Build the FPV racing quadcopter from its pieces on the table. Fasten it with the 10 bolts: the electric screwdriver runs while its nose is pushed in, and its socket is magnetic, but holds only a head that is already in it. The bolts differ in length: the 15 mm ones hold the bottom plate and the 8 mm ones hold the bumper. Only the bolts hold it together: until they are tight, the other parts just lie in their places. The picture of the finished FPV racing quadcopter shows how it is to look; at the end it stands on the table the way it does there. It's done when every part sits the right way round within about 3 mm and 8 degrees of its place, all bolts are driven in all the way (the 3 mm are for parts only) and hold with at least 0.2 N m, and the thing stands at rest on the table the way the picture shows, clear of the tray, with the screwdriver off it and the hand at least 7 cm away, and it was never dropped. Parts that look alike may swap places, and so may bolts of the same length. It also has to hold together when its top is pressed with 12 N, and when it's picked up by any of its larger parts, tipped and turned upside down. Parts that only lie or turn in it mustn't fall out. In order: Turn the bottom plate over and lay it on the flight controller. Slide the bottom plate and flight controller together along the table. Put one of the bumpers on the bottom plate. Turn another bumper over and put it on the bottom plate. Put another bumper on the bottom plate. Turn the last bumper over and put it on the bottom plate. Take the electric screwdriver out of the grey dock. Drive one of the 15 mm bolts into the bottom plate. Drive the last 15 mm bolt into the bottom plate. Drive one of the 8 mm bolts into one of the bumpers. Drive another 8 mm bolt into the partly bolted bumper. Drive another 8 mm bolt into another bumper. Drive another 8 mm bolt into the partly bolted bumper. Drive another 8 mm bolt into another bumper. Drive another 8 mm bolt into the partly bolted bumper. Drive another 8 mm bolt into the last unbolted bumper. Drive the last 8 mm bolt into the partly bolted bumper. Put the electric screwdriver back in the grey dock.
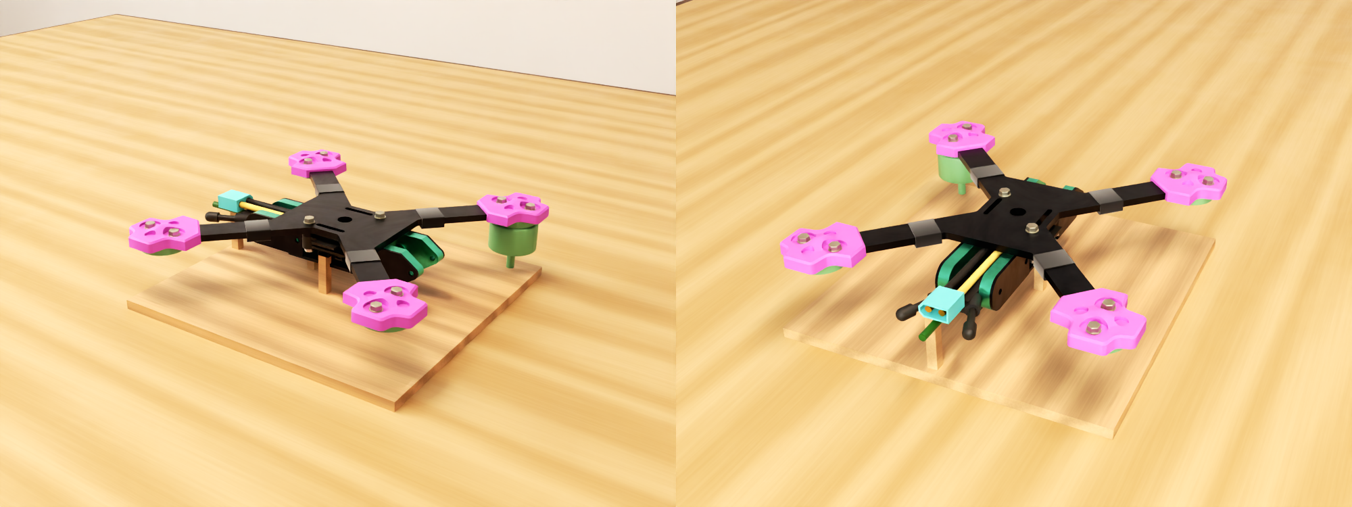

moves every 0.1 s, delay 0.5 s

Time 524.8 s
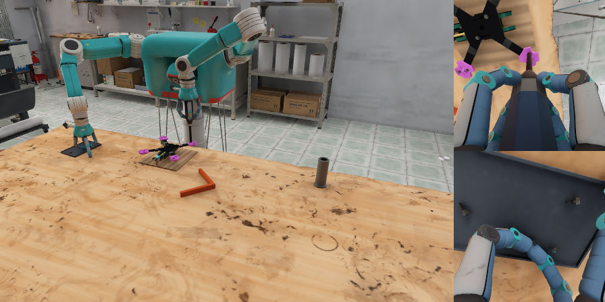C526 R340660578499600503587500550000t500495611i592500612m500506611r408500612e321561629 L460617570501600500481500598027t500520622i520500622m500480622r480500622e519526553

R500488500t500505496i497500502m500492494
R500492500t500506496i496500502m500491494r503500502
R500495500t500506495i496500503m500490492
Rt500507495i496500502m500489492r502500501
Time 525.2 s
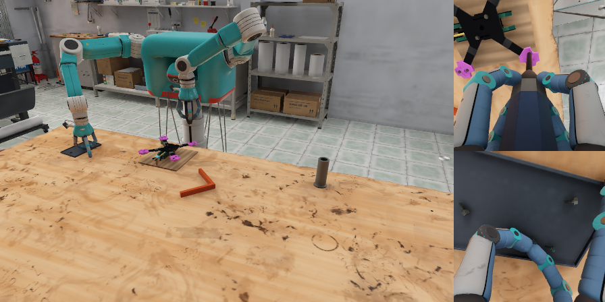C526 R340660579499600503587500550000t500495611i590500614m500506611r410500613e321560629 L460617570501600500481500598027t500520622i520500622m500480622r480500622e519526553

Rt500508494i496500502m500488491r503500502
Rm500487490r503500502
Rt500509493i497500502m500487489r504500502
Rt500509492i497500502m500486488
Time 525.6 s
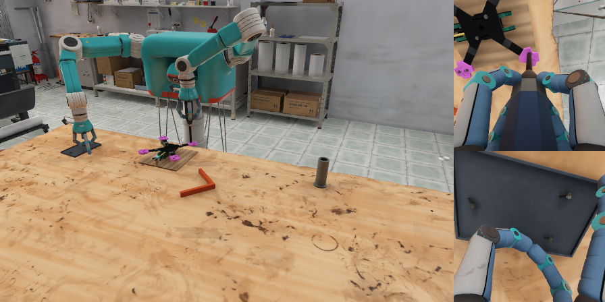C526 R340656579499600503587500550000t500495611i585500617m500506611r414500616e321558630 L460617570501600500481500598027t500520622i520500622m500480622r480500622e519526553

Ri496500502m500485487r503500502
Rr504500502
Ri497500501
Rr502500501
